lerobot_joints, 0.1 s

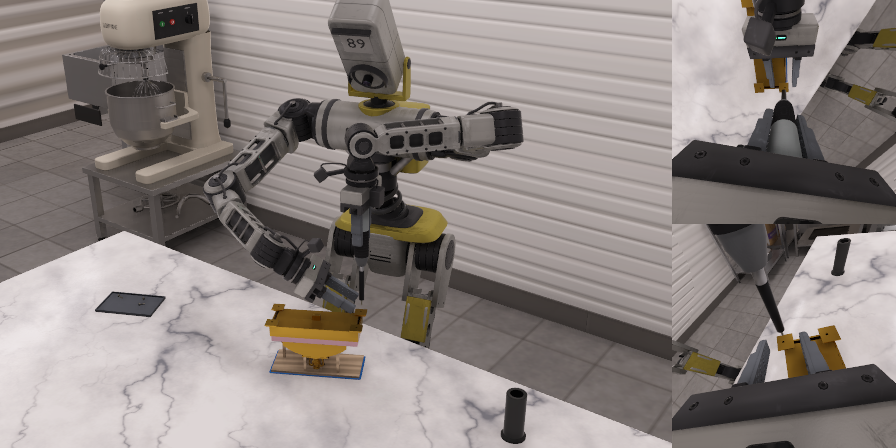R joints 66 17 -80 71 -58 56 -72, 458 98 149, -22 82 -53, 96 26 0, 42. L joints 117 32 -105 95 -68 87 -30, 450 120 303, 1 0 -100, -100 0 -1, 31. Torso joints 410. Base. Camera 1891 715 1031, -83 -38 -41, -41 91 -2
{"right_j1.pos": 66.1, "right_j2.pos": 17.0, "right_j3.pos": -79.5, "right_j4.pos": 71.2, "right_j5.pos": -58.5, "right_j6.pos": 55.9, "right_j7.pos": -72.2, "right_grip.pos": 39, "left_j1.pos": 116.5, "left_j2.pos": 31.5, "left_j3.pos": -105.3, "left_j4.pos": 95.0, "left_j5.pos": -67.8, "left_j6.pos": 87.0, "left_j7.pos": -30.1, "left_grip.pos": 28, "t1.pos": 410.3, "forward.pos": 0.0, "left.pos": 0.0, "turn_left.pos": 0.0}

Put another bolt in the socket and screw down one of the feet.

{"right_j1.pos": 65.3, "right_j2.pos": 15.5, "right_j3.pos": -80.0, "right_j4.pos": 70.2, "right_j5.pos": -59.1, "right_j6.pos": 54.8, "right_j7.pos": -72.4, "right_grip.pos": 39, "left_j1.pos": 115.9, "left_j2.pos": 31.5, "left_j3.pos": -105.6, "left_j4.pos": 96.0, "left_j5.pos": -68.5, "left_j6.pos": 86.0, "left_j7.pos": -29.2, "left_grip.pos": 19, "t1.pos": 410.3, "forward.pos": 0.0, "left.pos": -0.1, "turn_left.pos": 0.0}
